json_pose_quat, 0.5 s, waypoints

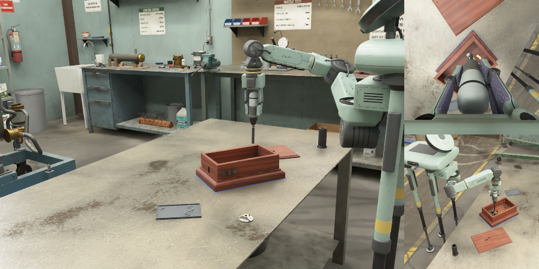R 658 -84 1023, 0 0 -100, -98 -22 0, 35. Base. Camera -55 1309 1359, 55 -79 -27, -82 -57 -3
{"arm": {"position": [0.658, -0.084, 1.023], "rotation": [0.000, -0.780, 0.626, 0.001], "gripper": 0.035}, "base": [0.000, 0.000, 0.000]}

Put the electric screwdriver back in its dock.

{"arm": {"position": [0.598, -0.266, 1.029], "rotation": [-0.003, -0.661, 0.750, 0.005], "gripper": 0.000}}
